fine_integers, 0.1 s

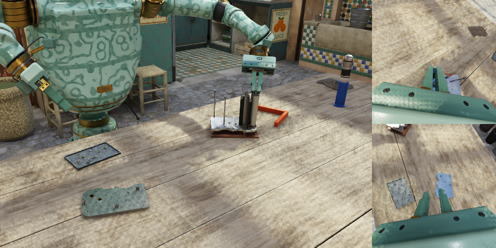R 457 -230 226, 38 52 -77, 92 -17 34, 24. L 525 386 168, 48 -54 -69, -72 -69 3, 8. Base. Camera 1296 -453 553, -74 53 -42, 58 82 0
45694,-22962,22575,-20776,-19334,-10163,2399,52458,38568,16789,24144,-10162,10059,772,0,0,0

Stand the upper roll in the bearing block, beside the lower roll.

45668,-22987,22585,-20774,-19333,-10171,2399,52156,38445,16828,24149,-10050,10189,0,9,-20,0
